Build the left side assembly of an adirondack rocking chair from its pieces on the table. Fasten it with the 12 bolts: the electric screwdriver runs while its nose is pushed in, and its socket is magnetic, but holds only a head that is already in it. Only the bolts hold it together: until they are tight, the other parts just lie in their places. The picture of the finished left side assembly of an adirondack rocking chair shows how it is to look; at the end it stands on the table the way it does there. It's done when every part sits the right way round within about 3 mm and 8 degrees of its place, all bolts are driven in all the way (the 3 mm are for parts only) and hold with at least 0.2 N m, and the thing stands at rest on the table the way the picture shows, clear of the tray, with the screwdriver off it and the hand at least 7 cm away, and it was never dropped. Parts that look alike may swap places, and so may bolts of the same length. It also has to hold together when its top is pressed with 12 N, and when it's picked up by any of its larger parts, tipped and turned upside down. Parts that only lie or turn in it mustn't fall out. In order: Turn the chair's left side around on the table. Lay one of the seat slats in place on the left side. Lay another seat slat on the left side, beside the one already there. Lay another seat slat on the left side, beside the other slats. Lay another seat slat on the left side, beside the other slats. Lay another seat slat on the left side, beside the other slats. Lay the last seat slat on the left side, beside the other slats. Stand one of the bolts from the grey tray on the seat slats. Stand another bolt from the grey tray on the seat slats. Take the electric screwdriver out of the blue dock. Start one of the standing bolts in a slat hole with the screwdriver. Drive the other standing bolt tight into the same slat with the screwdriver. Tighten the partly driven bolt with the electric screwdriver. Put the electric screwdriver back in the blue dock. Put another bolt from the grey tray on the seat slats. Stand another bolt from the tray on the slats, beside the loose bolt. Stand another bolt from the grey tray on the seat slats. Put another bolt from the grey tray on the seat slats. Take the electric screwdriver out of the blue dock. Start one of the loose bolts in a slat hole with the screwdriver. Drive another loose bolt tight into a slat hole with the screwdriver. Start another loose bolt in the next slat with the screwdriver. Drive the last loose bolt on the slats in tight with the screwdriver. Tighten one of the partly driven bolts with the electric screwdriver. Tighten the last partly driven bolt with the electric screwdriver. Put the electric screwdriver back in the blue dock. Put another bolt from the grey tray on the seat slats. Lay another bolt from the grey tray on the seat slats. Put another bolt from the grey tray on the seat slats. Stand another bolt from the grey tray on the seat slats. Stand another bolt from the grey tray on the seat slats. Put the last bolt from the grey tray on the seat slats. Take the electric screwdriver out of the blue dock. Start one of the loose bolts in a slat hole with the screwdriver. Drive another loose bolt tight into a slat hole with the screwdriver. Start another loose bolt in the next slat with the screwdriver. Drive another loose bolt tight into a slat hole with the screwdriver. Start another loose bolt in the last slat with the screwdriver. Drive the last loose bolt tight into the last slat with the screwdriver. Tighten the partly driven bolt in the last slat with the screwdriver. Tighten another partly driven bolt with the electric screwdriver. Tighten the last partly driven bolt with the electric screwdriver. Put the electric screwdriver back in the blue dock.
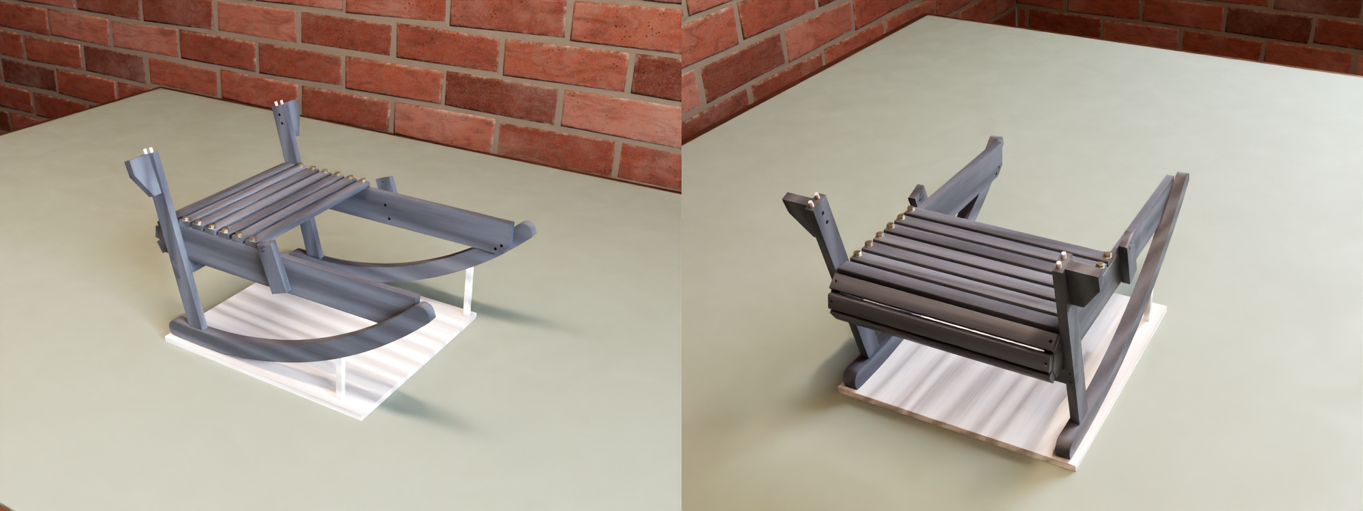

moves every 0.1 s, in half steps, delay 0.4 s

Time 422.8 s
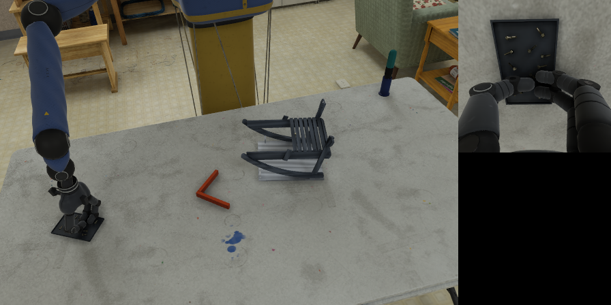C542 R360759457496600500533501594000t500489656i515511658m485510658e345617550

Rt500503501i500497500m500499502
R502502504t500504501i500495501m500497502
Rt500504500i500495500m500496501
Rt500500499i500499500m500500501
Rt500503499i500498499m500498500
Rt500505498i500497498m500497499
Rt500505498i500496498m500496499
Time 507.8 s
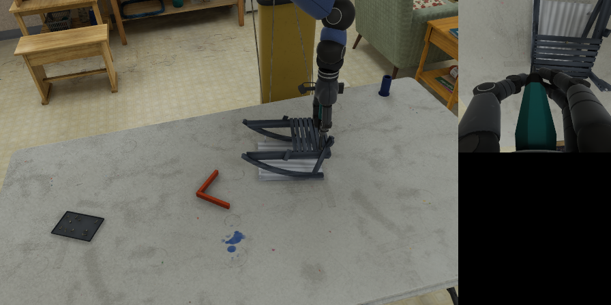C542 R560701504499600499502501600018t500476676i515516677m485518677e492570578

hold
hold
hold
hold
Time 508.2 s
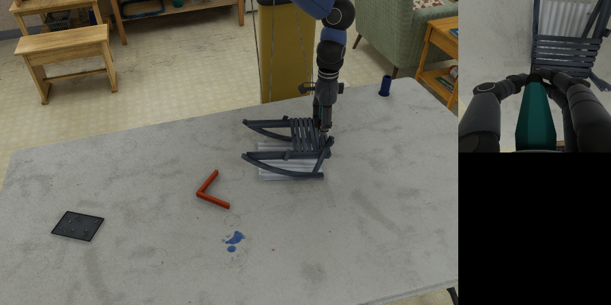C542 R560701504499600499502501600018t500476676i515516677m485518677e492570578

hold
hold
hold
hold
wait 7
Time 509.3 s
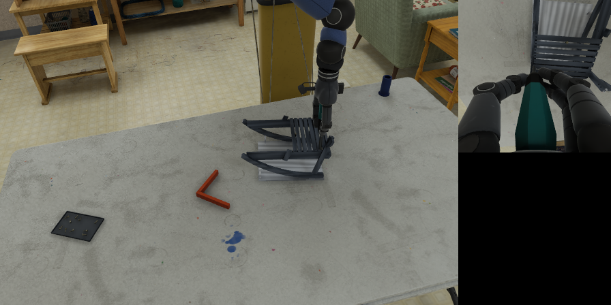C542 R560701504499600499503501600018t500476676i515516677m485518677e492570578

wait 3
R503500503
hold
R502502516487500502500
R501504534470500502500
R500504544460500501500
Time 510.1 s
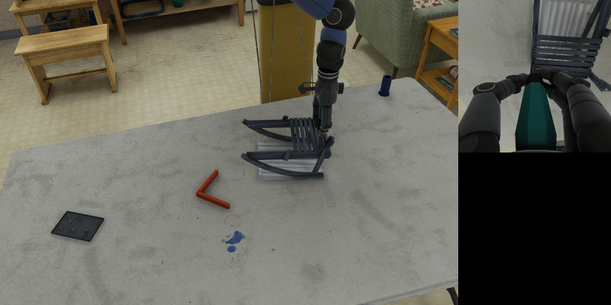C542 R560701504499600499503501600018t500476676i515516677m485518677e492570578

R500506544459500500500
R503510541460500498500t500522491e447522510
R505512538462500500500e455538507
R505506527475500501500
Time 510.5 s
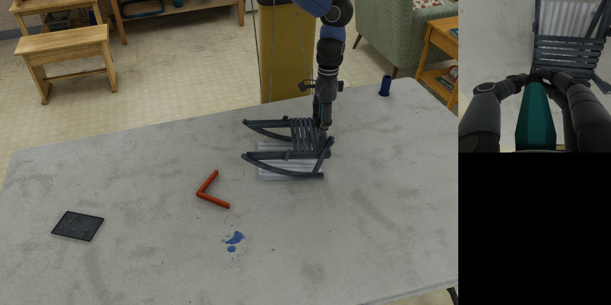C542 R561702507498599489503511599018t500476676i515516677m485518677e487569579

R503500514
R503496506
hold
hold
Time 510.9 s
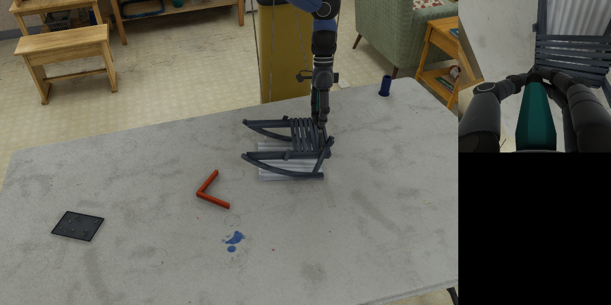C542 R561703514498592460502540592018t500476676i515516677m485518677e475571582

hold
hold
hold
hold
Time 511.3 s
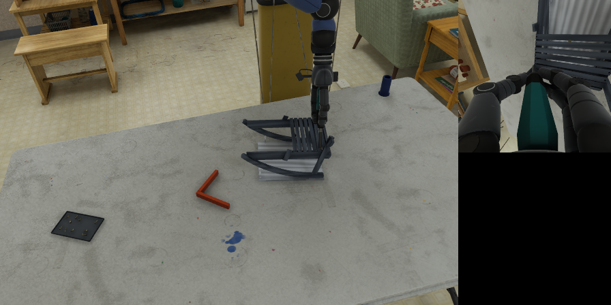C542 R561703516498590456502544590018t500476676i515516677m485518677e474571582

hold
hold
hold
hold
hold
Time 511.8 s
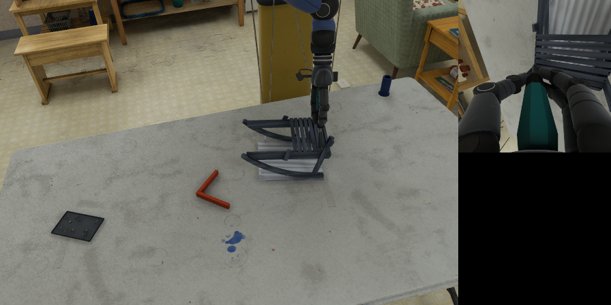C542 R561703516498590456502544590018t500476676i515516677m485518677e474571582

hold
hold
hold
hold
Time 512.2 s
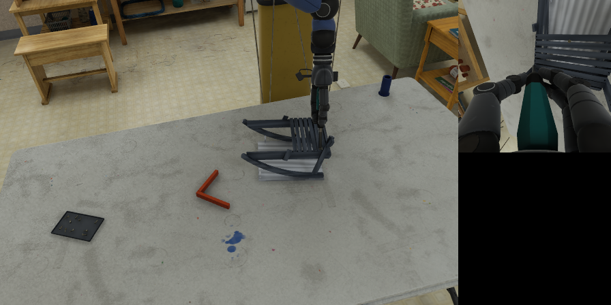C542 R561703516498590456502544590018t500476676i515516677m485518677e474571582

hold
hold
hold
hold
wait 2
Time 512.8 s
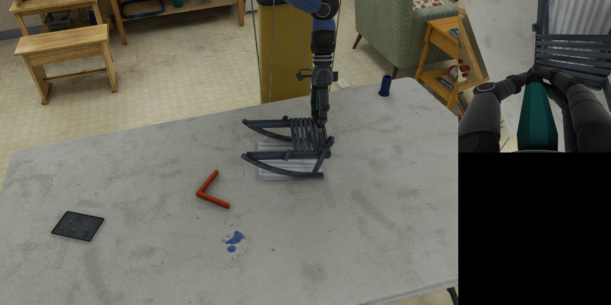C542 R561703516498590456502544590018t500476676i515516677m485518677e474571582

hold
hold
hold
hold
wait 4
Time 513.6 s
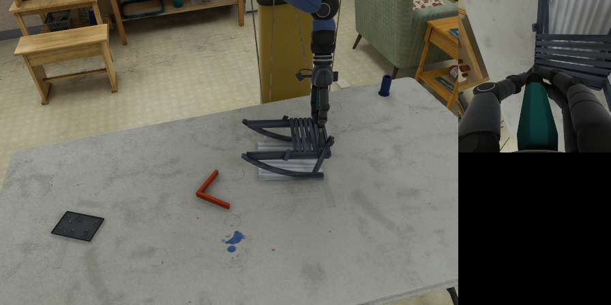C542 R561703516498590456502544590018t500476676i515516677m485518677e474571582

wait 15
R502494504
R500490506
R496484507504500498500
R490480510508500500500
R481476515514500500500
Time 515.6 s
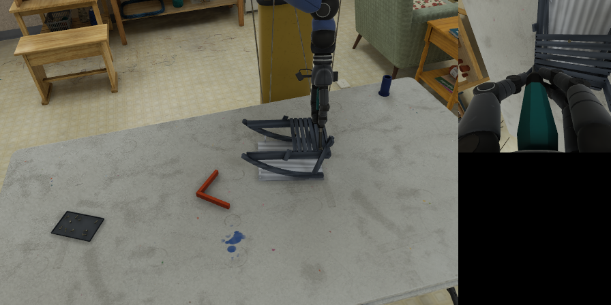C542 R561703516498590456502544590018t500476676i515516677m485518677e474571582

R474474516520500499500
R464472518525500499500
R458474521530500501500
R455476521533500501500
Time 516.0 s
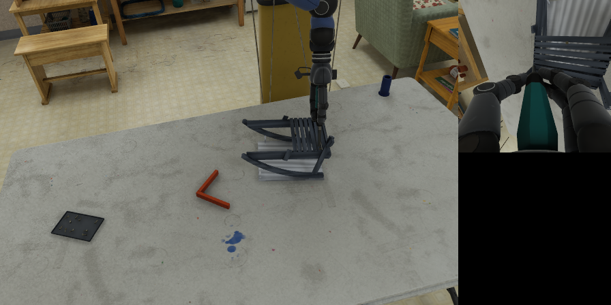C542 R560701517498591459503541591018t500476676i515516677m485518677e472570583

R458480521531500499500
R465482519527500501500
R474482516523500499500
R483486512516500501500
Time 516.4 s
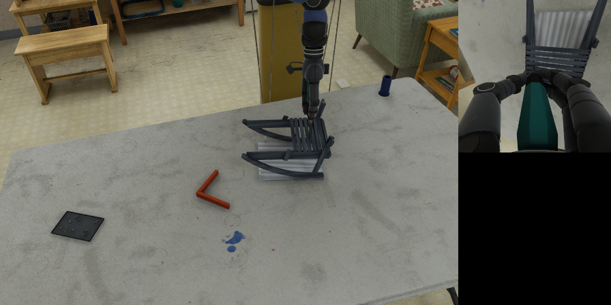C542 R552697521499597475503525597018t500476676i515516677m485518677e466567585

R489490509510500501500i500485494
hold
hold
hold
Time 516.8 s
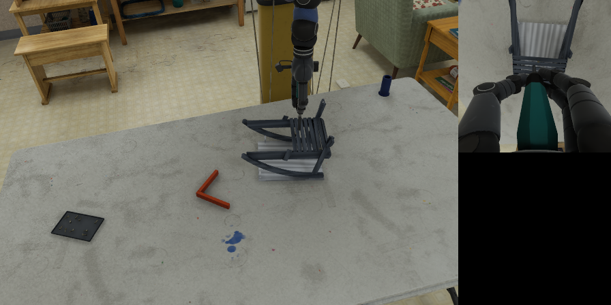C542 R544694525500600495502505600018t500476676i515516677m485518677e463567587

hold
hold
hold
hold
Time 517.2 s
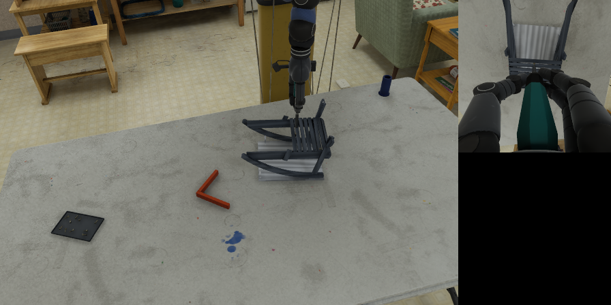C542 R543694526500600500502500600018t500476676i515516677m485518677e463567587

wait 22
R502498504
R500504506
R500512506e506508497
R500518506
R502518504
R500514506
R500508506
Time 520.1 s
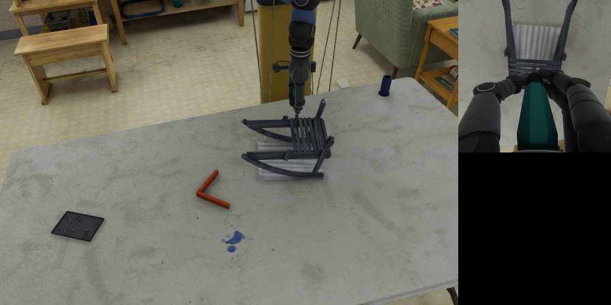C542 R543695526500600500502500600018t500476676i515516677m485518677e463567587

R502504504
R501500501
R501500501
hold
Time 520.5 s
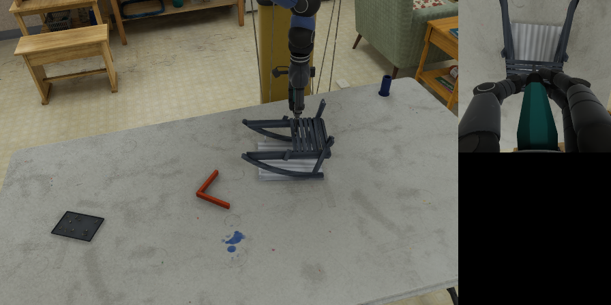C542 R543700527500600500502500600018t500476676i515516677m485518677e463569586

R501498501
hold
hold
hold
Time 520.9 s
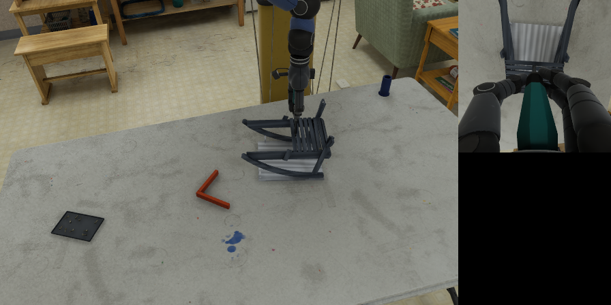C542 R543701527500600500502500600018t500476676i515516677m485518677e464570586

hold
hold
hold
hold
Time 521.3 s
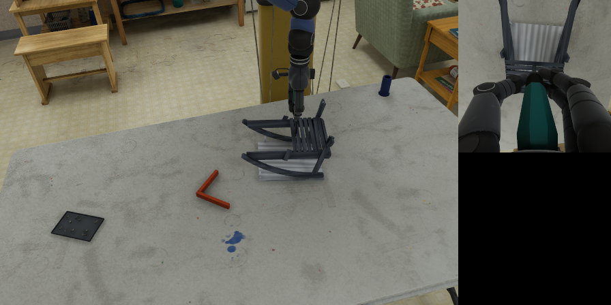C542 R543701527500600500502500600018t500476676i515516677m485518677e464570586

hold
hold
hold
hold
R503496503
hold
R501496501
R501496501
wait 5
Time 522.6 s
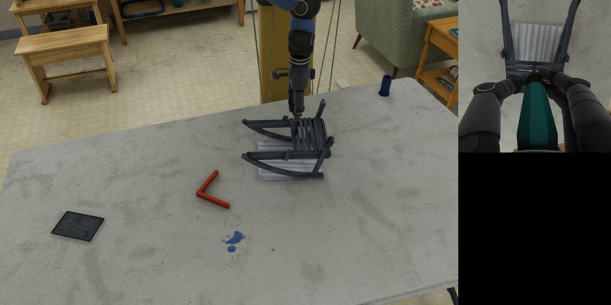C542 R543701526500600500502500600018t500476676i515516677m485518677e464570586

hold
hold
hold
hold
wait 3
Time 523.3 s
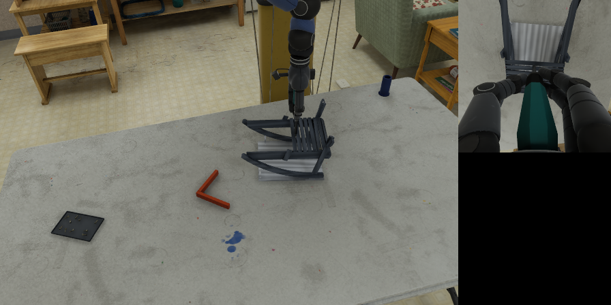C542 R543701526500600500502500600018t500476676i515516677m485518677e464570586

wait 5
R502496504
hold
hold
R502496504
hold
R501494501
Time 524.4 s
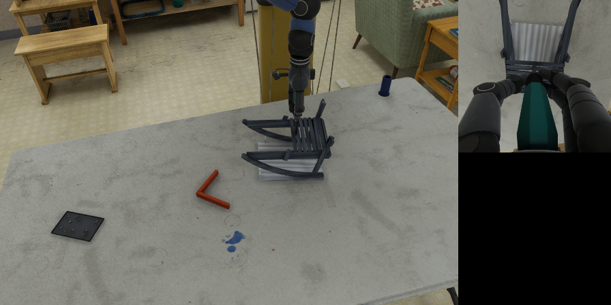C542 R543701527500600500502500600018t500476676i515516677m485518677e464570586

hold
R501494501
R501496501
hold
R501494501
hold
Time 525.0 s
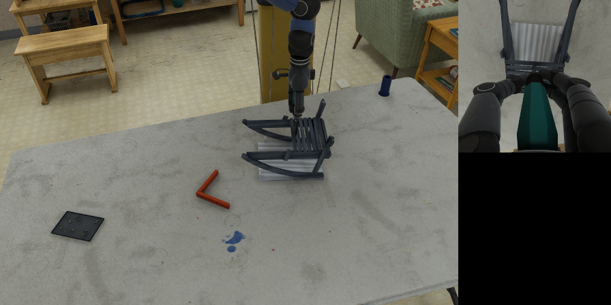C542 R543701527500600500502500600018t500476676i515516677m485518677e464570586

R502494504
hold
hold
hold
hold
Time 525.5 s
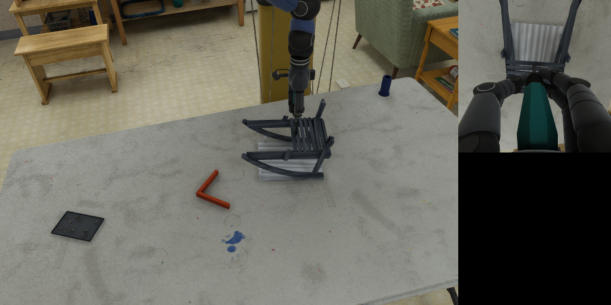C542 R543701526500600500502500600018t500476676i515516677m485518677e464570586

hold
hold
hold
hold
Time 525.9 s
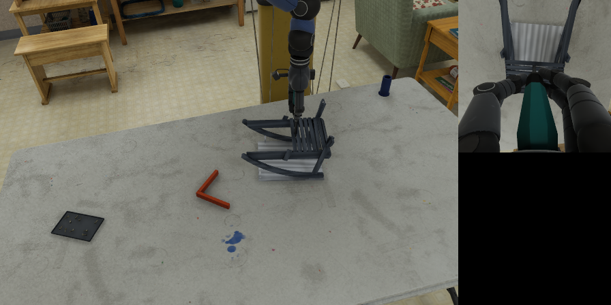C542 R543701526500600500502500600018t500476676i515516677m485518677e464570586

hold
hold
R502496504
R503496506
R503496506
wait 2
R501496501
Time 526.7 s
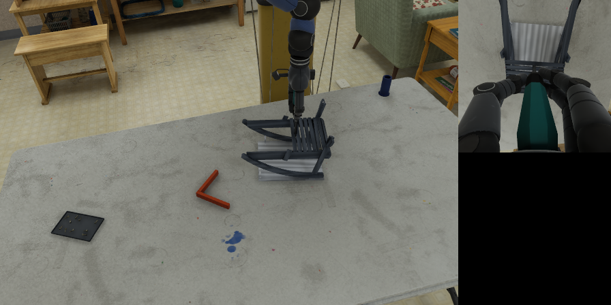C542 R543701526500600500502500600018t500476676i515516677m485518677e464570586

hold
R501496501
R503496500
hold
hold
